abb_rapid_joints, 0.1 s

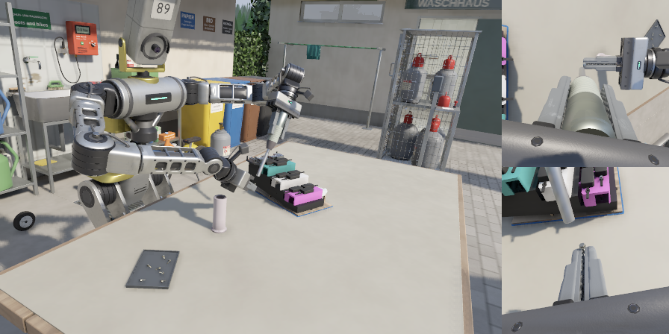R joints 73 37 -91 99 -85 28 -25, 476 29 119, 21 80 -56, 97 -25 0, 2. L joints 90 41 -69 86 -73 87 22, 501 123 282, 4 -50 -86, -45 -78 43, 34. Torso joints 362. Base. Camera 963 -850 526, -46 83 -32, 86 51 7
T_ROB_R: MoveAbsJ [73.3,36.6,-90.6,99.3,-84.9,27.9,-24.6], vmax, fine, tool0;
T_ROB_R: g_MoveTo 1.6;
T_ROB_L: MoveAbsJ [89.6,41.0,-69.0,86.4,-72.6,86.8,22.1], vmax, fine, tool0;
T_ROB_L: g_MoveTo 33.7;
Set_torso [361.9];
Set_base [0.0,0.0,0.0];

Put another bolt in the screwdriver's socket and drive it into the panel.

T_ROB_R: MoveAbsJ [73.2,36.7,-90.6,99.5,-85.0,27.9,-24.5], vmax, fine, tool0;
T_ROB_R: g_MoveTo 0.4;
T_ROB_L: MoveAbsJ [89.7,41.0,-68.9,86.4,-72.5,86.9,22.1], vmax, fine, tool0;
T_ROB_L: g_MoveTo 23.7;
Set_base [0.1,-0.1,0.0];
